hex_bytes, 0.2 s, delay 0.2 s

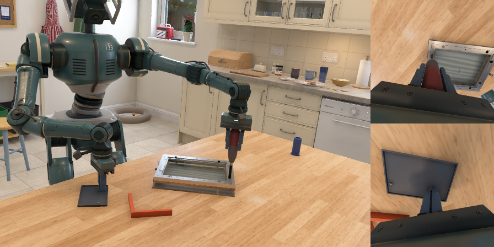R -256 599 1174, 1 100 0, -55 0 84, 2. L 211 438 1260, -1 100 0, -98 -1 20, 35. Base. Camera 614, 2 28 96, 100 -7 0

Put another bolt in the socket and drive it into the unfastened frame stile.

7FE7FD7E6800800800FF98017FE804800800800FE4800800800
